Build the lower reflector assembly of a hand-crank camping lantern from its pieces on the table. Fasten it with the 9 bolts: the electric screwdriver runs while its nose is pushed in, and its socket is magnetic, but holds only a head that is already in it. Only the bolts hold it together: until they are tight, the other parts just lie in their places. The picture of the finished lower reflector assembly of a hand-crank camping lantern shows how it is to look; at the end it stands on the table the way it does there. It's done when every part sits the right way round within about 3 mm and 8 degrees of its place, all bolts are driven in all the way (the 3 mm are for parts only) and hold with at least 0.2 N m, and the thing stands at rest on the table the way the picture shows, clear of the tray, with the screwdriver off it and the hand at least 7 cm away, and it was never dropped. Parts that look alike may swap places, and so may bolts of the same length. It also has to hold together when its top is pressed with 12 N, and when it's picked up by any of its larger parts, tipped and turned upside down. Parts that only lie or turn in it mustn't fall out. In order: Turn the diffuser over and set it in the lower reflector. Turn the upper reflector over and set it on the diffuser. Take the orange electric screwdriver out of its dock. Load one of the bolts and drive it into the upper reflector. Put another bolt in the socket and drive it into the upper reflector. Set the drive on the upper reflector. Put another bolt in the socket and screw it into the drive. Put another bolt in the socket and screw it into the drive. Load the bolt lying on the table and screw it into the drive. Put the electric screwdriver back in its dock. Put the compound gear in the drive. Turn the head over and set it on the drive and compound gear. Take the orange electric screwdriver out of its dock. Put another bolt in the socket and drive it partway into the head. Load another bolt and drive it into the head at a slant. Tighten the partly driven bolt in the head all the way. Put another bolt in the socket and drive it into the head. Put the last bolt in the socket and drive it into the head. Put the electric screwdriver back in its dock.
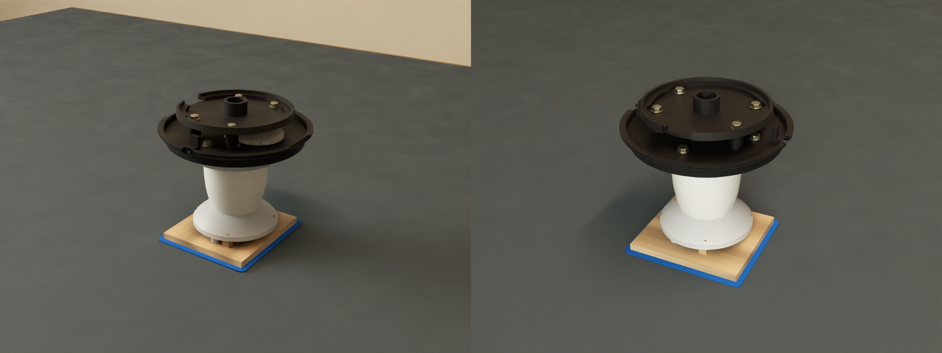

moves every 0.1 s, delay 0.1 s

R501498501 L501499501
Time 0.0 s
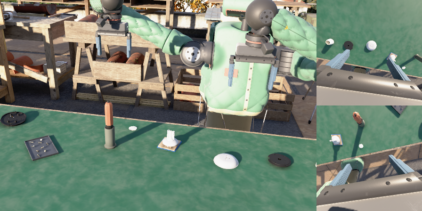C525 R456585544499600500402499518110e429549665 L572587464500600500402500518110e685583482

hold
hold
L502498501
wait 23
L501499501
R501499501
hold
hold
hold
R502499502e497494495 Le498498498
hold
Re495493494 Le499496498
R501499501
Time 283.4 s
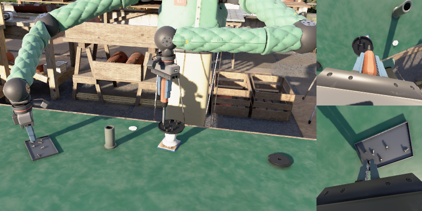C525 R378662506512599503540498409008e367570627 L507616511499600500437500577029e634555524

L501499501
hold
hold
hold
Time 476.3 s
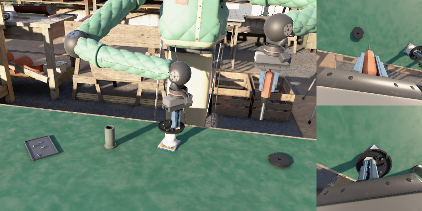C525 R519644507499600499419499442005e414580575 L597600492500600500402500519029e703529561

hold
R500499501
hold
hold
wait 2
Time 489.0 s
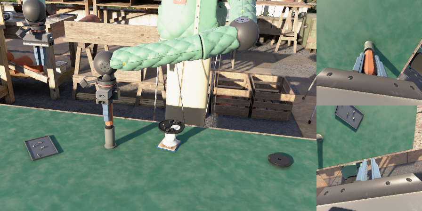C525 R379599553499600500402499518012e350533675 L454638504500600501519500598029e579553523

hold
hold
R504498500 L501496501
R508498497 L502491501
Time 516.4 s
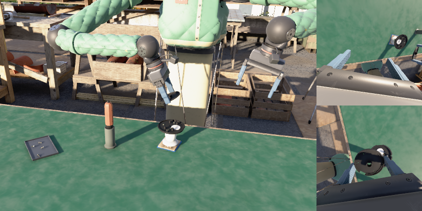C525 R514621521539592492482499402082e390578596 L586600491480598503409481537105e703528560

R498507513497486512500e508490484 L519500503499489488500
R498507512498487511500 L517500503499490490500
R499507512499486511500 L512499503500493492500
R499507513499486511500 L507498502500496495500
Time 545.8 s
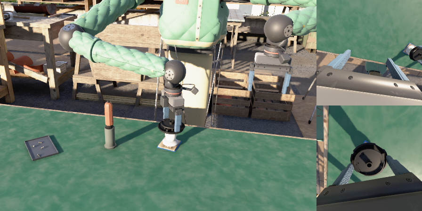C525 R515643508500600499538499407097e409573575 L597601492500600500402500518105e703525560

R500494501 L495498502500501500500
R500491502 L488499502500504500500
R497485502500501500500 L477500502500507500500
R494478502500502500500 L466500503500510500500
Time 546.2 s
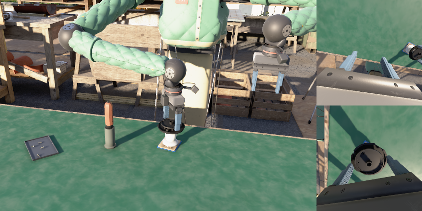C525 R516641508500600499538499407097e408572575 L594601492500600500403500522070e700526557

R487473504500506500500 L457501503500514500500e469502470
R480473508500509499500e485490507 L452502504499516500500
R472474511500513499500 L449501504499517500500
R466476512500516500500 L447500505500517500500
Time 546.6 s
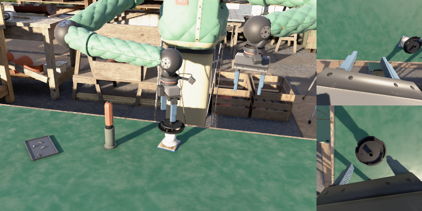C525 R509630510501600498527498404097e400566580 L574602493500600500410500543070e686525545

R463482514500517500500 L448502505500517500500
R463481512500517500500 L450501505500516500500
R462482511500518500500 L450502506500516500500
R463484511500518500500 L451502504500516500500e455504475
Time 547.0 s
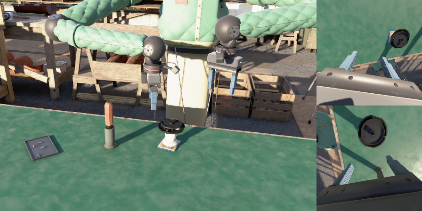C525 R493622516500600498502498400097e388564590 L552604496500600500423500564070e669528534

R462485512501518500500 L449501504499517501500
R462484512501517500500 L449500503499517501500
R462485513500517500500 L450501503500517500500e450505480
R462486513500518500500 L449500504500517500500
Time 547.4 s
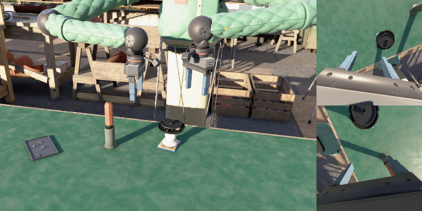C525 R476615521500600498474499403097e377559603 L529605497500600500443500582070e649528525

R463487513500517500500 L451500505499516500500
R463489513500517500500 L452503505500517500500e449506486
R463487511500518500500e482492524 L450501504500517501500
R463488510501518500500 L450500504499517501500
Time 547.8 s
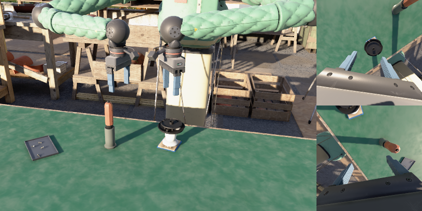C525 R458610527500600498450498414097e367555617 L506606499500600500465500594070e628529519

R464487510501517501500 L450499504499517501500
R464489513500517501500 L449501504500517500500e444506494
R465489513500517500500e487491526 L450501503500516500500
R464489513500518500500 L449501504500516500500
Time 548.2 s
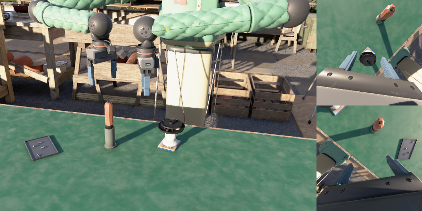C525 R442606532499600499428498430097e360551630 L483607501500600501491499600070e606530517

R465488512500518500500 L455503504499515501500
R465492512501517500500 L462509505499514501500
R465491511500517500500 L471509503500511501500
R464492512500517500500 L480512502500507500500
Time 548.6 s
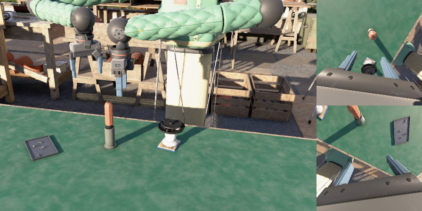C525 R426602537500600499412499452097e355546643 L464609503500600500513500599070e588533518

R464492512500518500500 L490511501499504500500
R464493512500518501500 L497508501
R464495512500518501500e494490522 L501505502
R465495512500517500500 L501501502500500501500
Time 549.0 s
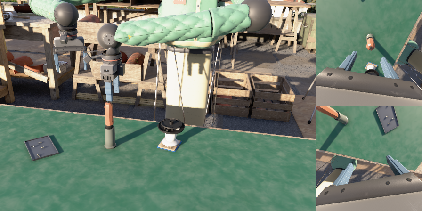C525 R409600543499600499403499478097e352540656 L459615503500600500518500598070e585536519

R464496512500517500500
R464497511500517500500 L501498500
R467498510500516500500
R472498510500514500500
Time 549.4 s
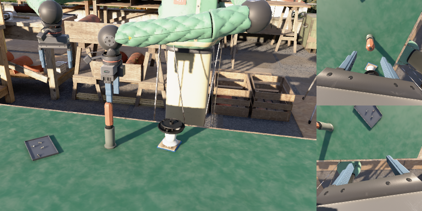C525 R393599548499600500400499504097e350536668 L459615503500600500518500598070e585536519

R480498508500510501500
R488497505500506501500
R495498503500503500500
hold
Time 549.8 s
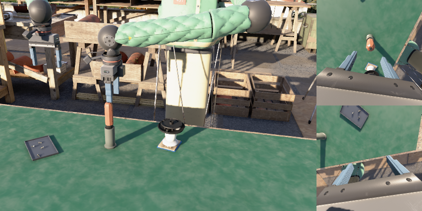C525 R385599551499600500402499517097e350535672 L459615503500600500518500598070e585536519

R501498501
hold
hold
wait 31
L499499502e489501502
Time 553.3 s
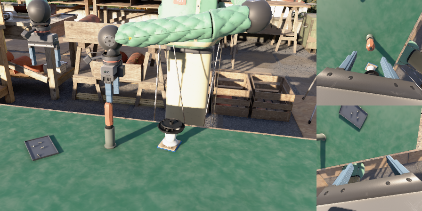C525 R385599551499600500402499517097e350535672 L459615503500600500518500598070e585536519

L496501502
L492506502
L490515502
L491521502
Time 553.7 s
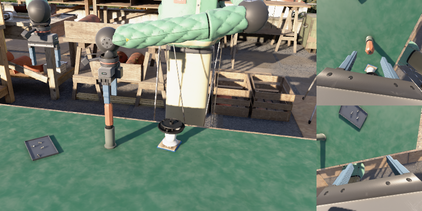C525 R385599551499600500402499517097e350534672 L456619504500600500518500598070e581538520

L494527502
L498529501e485519505
L501529502
L502524502
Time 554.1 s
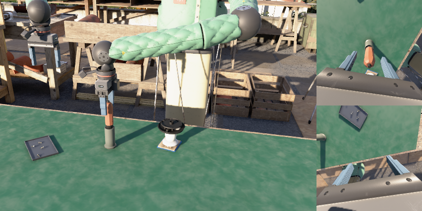C525 R385599551499600500402499517097e350535672 L454632504500600501518500598070e578545521

L501519501
R501498501 L501512501
L501505501
L501501501
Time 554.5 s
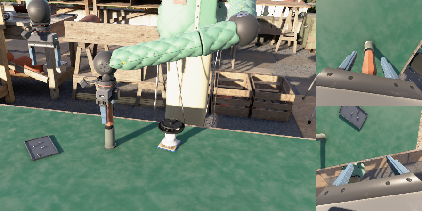C525 R385599551499600500402499517097e350535672 L454638504500600500518500598070e577549522

hold
L502499501500500500460
L502499501500500500460
L501498501500500500460
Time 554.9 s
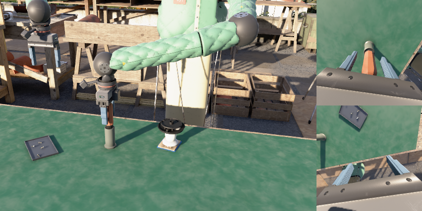C525 R385599551499600500402499517097e350535672 L454638504500600500518500598047e577549522

L501498501500500500460
L501498501500500500471
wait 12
R501498501500501500460
R501500498500502501460 L501494501
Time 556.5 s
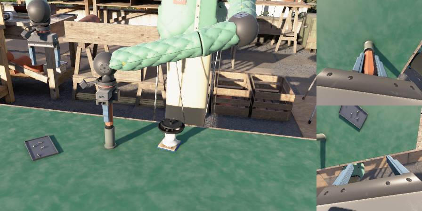C525 R385599551499600500402499518097e350535672 L454638504500600501518499598029e577549522

R501504495500503501460 L501489500
R501510491500507502460 L502479500e494491500
R499515486499510502460 L502469501
R498520482498513503460 L502460501
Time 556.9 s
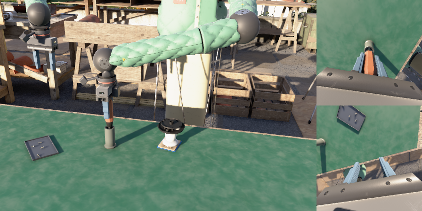C525 R384604546497600500404497528047e350537667 L454630504500600500518500598029e578544521

R497524480499515504462 L502460502
R497525478499516504500 L505461500500497500500e498483498
R497524477498517504500 L509468499500494500500
R498524477497517504500 L517475497500490500500
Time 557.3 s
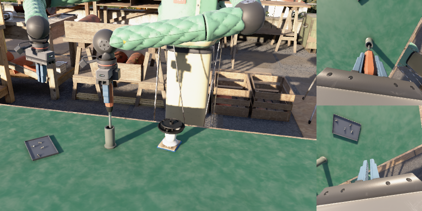C525 R382615537492600500414493550007e352543657 L456615504500600500514500599029e582536519

R499524477497516504500 L523484497500487500500
R499524476497516504500 L528489495500484500500
R499523475497517504500 L529492495500482500500e518499498
R498523475497517504500e511518468 L530492494500482500500
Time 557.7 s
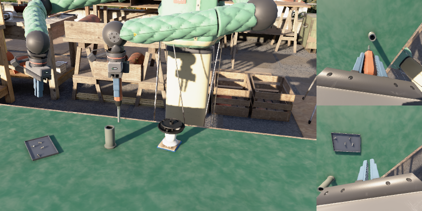C525 R381626526486599499429491570007e355551647 L467611501500600500491500600029e593533518

R499523477496516504500 L530492493500482500500
R499522477496516504500 L529492494500482500500
R498524477496516504500 L529493495500482500500e518499500
R498525476495516504500 L530494494500482500500
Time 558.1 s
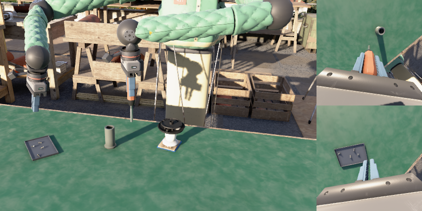C525 R380638515480598499450491586007e360557636 L479608498500600500463500593029e605532517

R498525477495515504500 L530494494500482500500
R499525477495515504500 L530494494500482500500
R499524477495516504500 L529492493500482500500
R498524480496514503500 L529492493500482500500e517499502
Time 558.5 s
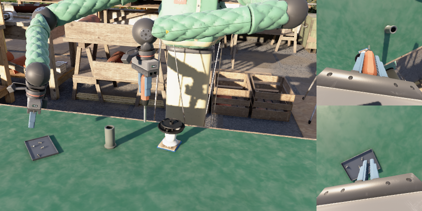C525 R379650504474597498472495596007e366565626 L492606494499600499439500579029e617531518

R498523485496511502500 L529492494500482500500
R499520491497508502500 L529492494500482500500
R501517496498504502500 L530494494501482500500
R501512498 L530493494500482500500e518500503
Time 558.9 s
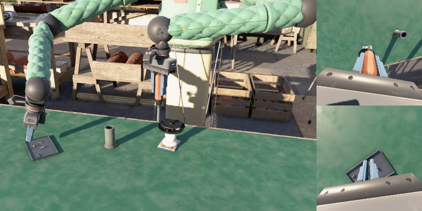C525 R378660499471596497485498599007e371570621 L505604490500600500420500560029e629530519

R502507500e507509490 L530493494500482500500
R501502501500500500500 L529493494500482500500
L529491494500482500500
L528495496500484500500
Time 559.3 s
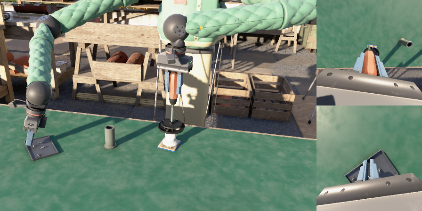C525 R378662499471596497485498599007e371571620 L517602487500600499406500535029e640528522

L525493496500486500500
L518495498500489500500
L512496498500493500500
L506497499500497499500
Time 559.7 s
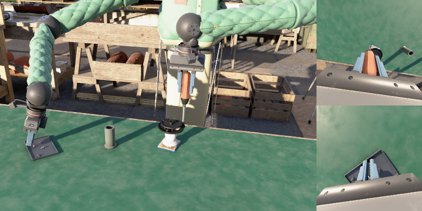C525 R378662499471596497485498599007e371571620 L525601485500600499402500519029e646528524

hold
L502498501500500500500
hold
hold
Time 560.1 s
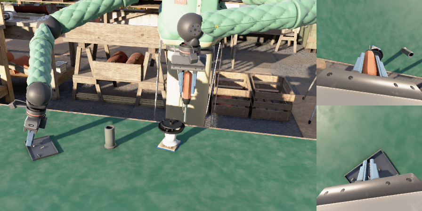C525 R378662498471596497485498599007e371572620 L526601485500600499402500518029e647528524

hold
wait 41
R501498501
R501499501
hold
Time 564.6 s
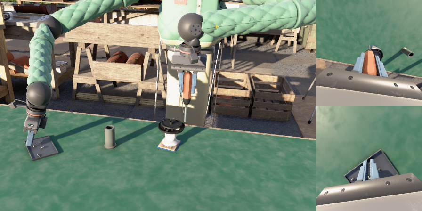C525 R378662499471596497485498599007e371572620 L526601485500600499402500518029e647528524

R500500501
R500501501499499500500
R501502501
R501502501
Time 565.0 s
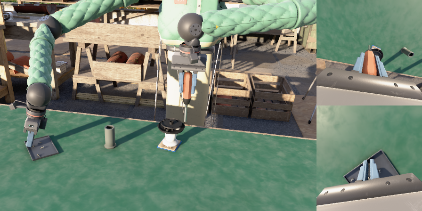C525 R378664499471596496484499599007e371572621 L526601485500600499402500518029e647528524

R501502501
R501501501 L501498501
R501501501
R501498501
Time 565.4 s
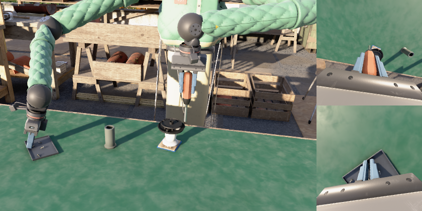C525 R378665499471596496484499599007e371573620 L526601485500600499402500518029e647528524

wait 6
R501498500500500500493
hold
hold
hold
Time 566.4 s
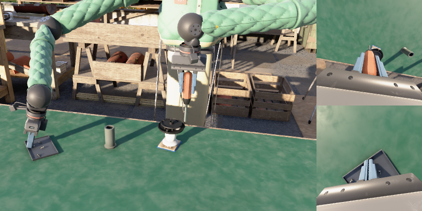C525 R378665498471596496484499599002e372573620 L526601485500600499402500518029e647528524

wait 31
R501497501
R500494501
R501489501
R506483502501500498500
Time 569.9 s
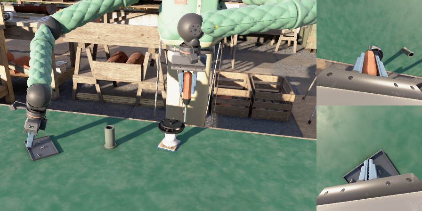C525 R378663498471596496484499599002e371572621 L526601485500600499402500518029e647528524

R514478503501500496500
R525475503502499492500
R535475504503499488500
R544477505504499485500e505501490
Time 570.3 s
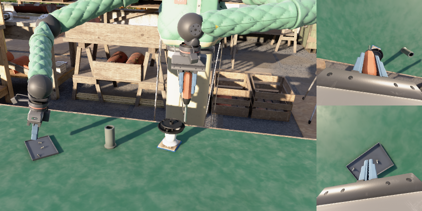C525 R388653499483598499483498598002e370570622 L526601485500600499402500518029e647528524

R549479507505499483500
R550480508505499482500
R550482508505499482500
R551484507505499482500e511509488
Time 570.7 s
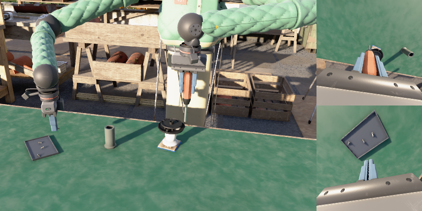C525 R409645502508600505481496598002e370571621 L526601485500600499402500518029e647528524

R552486507504499482500 L499497503500499500500
R553486507504499482500 L492497508500496500500
R553486508504499482500 L484498513500493500500
R551488507504499482500 L474497518500490500500
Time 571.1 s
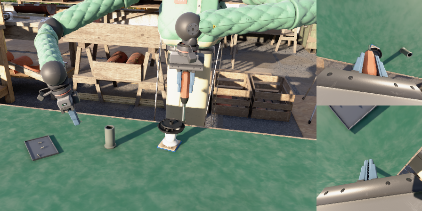C525 R431639505534594511478496598002e373575619 L522601488500600499401501513029e644528523

R550490507504499482500e515517488 L465496523500487500500
R551491507504500482500 L460496528500484501500
R550491507504500482500 L460496531500484501500e463503491
R551492507504499482500e519524489 L461497530500485501500
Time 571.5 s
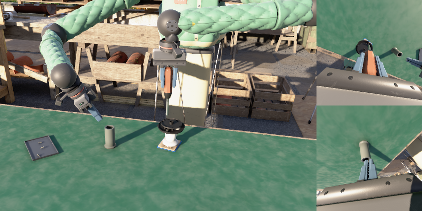C525 R453636507557581516476497597002e378583617 L506600499500600499400500490029e630529520

R551494508504499482500 L464497526500486500500
R551495507503500482500 L471499519500489500500
R550501508503500482500 L479504514500493500500
R544499506503500484500 L487501508
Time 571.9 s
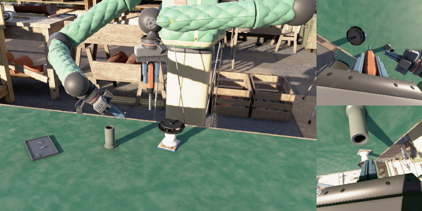C525 R474635510576561521475499597002e385594616 L493601508501600499403501474029e618529518

R536499506503499487500 L493499504
R526500505502500491500 L498499501500500501500
R515500503501500495500 L500498501
R507499502500500497500
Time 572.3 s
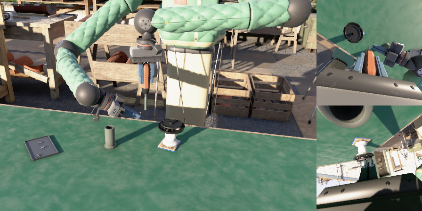C525 R485635511584549523474500597002e391600616 L490602509500600500404500473029e616530518

hold
hold
hold
hold
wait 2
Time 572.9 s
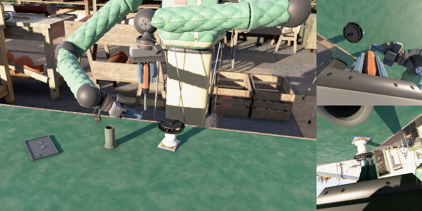C525 R486635511585548523474500597002e391601616 L490602509500600500404500474029e616530518

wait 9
L501498501
L500499501
L499499501
L498499501
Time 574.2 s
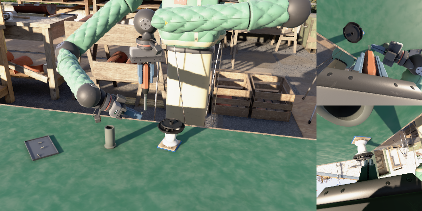C525 R486635511585548523474500597002e391601616 L490602509500600500404500474029e615530518

L497499501
L497500502
L497500502
L497499502
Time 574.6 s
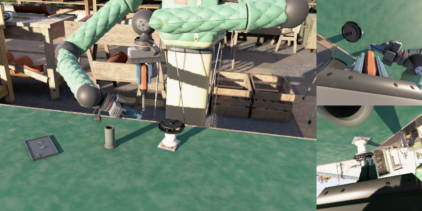C525 R486635511585548523474500597002e391601616 L488603509500600500404500474029e614531518

L498499501
L498500501
L499501501
L500502501
